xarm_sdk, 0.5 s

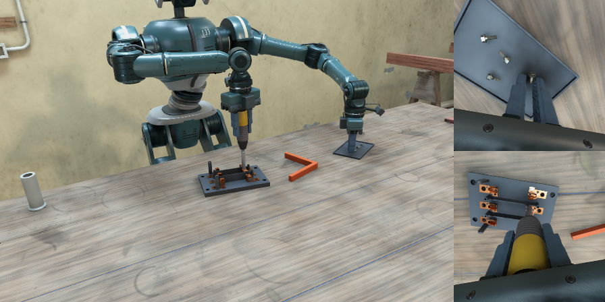R 472 13 162, 0 0 -100, -18 98 0, 35. L 499 423 17, 0 0 -100, 79 -61 0, 11. Base. Camera 1364 -434 529, -84 37 -40, 43 90 -6
right.set_servo_cartesian([471.9, 12.5, 162.0, 180.0, -0.3, -169.8])
right.set_gripper_position(267)
left.set_servo_cartesian([498.7, 423.4, 16.8, 179.9, 0.1, 52.3])
left.set_gripper_position(82)
base.move(0.0, 0.0, 0.0)

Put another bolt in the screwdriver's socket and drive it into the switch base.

right.set_servo_cartesian([471.9, 12.4, 157.4, 179.8, -0.4, -169.8])
right.set_gripper_position(156)
left.set_servo_cartesian([498.6, 423.4, 12.8, 179.8, 0.0, 52.3])
left.set_gripper_position(0)
base.move(0.1, 0.0, 0.0)
